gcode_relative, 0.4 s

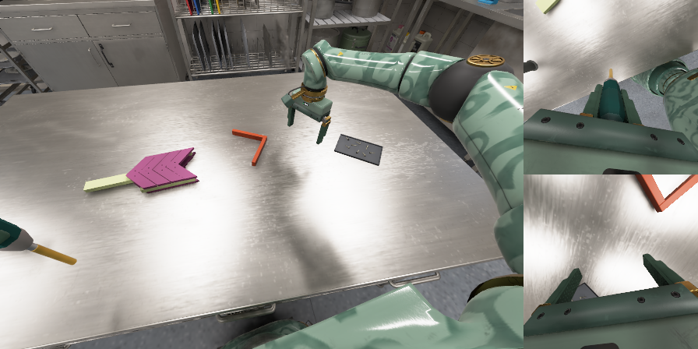R 627 -317 74, -1 1 -100, 91 42 0, 110. L 379 260 272, 0 1 -100, -73 -68 0, 30. Base. Head -18 52. Camera 185 -24 498, 58 -19 -79, -32 -95 0

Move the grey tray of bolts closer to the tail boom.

T1 G91 G1 X-30.1 Y-78.4 Z-1.9 A-0.2 B-0.2 C-29.6 S110.0
T2 G91 G1 X0.0 Y0.0 Z0.0 A0.0 B0.0 C0.0 S0.4
